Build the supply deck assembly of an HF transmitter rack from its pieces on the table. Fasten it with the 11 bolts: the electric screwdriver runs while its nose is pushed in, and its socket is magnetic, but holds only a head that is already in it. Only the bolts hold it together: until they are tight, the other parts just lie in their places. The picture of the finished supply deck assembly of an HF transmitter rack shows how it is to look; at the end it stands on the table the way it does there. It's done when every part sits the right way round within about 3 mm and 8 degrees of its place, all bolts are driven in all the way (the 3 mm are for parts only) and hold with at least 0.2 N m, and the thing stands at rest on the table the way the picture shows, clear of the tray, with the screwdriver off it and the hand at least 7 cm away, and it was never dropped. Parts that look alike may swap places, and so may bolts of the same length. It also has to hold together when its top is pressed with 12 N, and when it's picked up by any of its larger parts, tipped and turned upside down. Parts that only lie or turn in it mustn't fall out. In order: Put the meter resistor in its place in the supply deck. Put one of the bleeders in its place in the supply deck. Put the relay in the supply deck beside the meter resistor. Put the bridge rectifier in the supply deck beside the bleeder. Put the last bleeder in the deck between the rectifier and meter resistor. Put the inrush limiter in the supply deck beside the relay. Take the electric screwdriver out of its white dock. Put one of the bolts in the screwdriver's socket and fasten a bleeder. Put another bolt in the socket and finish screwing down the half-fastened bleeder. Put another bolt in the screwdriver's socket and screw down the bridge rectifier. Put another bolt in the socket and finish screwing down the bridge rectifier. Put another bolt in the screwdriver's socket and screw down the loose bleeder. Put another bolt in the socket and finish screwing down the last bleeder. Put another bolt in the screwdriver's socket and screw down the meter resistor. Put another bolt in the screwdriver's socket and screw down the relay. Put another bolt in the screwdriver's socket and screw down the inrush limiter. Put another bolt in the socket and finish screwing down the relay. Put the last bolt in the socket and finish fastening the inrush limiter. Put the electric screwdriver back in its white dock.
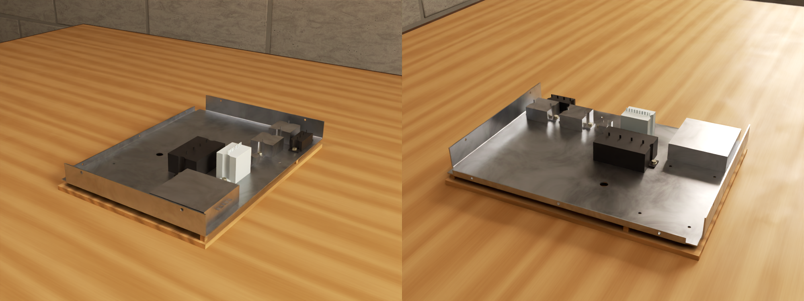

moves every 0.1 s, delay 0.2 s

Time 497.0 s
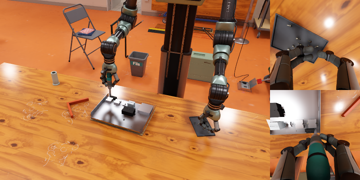C535 R464679519498600501407498537019t500482645i512520646m488517646e489606593 L595702451500600500549500413007t500513629i512488630m488489630e615606518

R500496502
R501495502
R501493502i500476490
R501493501
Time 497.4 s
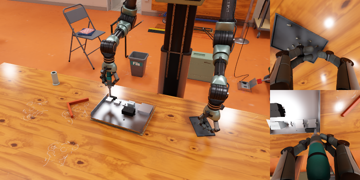C535 R464678520498600501407498537019t500482645i512520646m488517646e489606594 L595702451501600501549500413007t500513629i512488630m488489630e615606518

hold
hold
hold
hold
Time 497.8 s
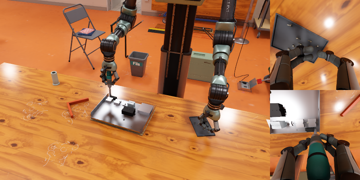C535 R464676520498600501407498537019t500482645i512520646m488517646e489605594 L595702451501600501549500413007t500513629i512488630m488489630e615606518

R500498501
R500497501
R501492501
R501485501
R501478501
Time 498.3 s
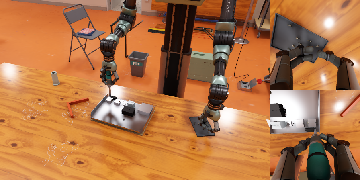C535 R464675520498600501407498537019t500482645i512520646m488517646e488605594 L595702451501600501549500413007t500513629i512488630m488489630e615606518

R501474501
R500477501
R500483501
R501489501
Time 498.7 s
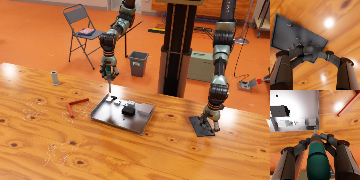C535 R464667520498600501407498537019t500482645i512520646m488517646e487605596 L595702451501600501549500413007t500513629i512488630m488489630e615606518

hold
hold
hold
hold
hold
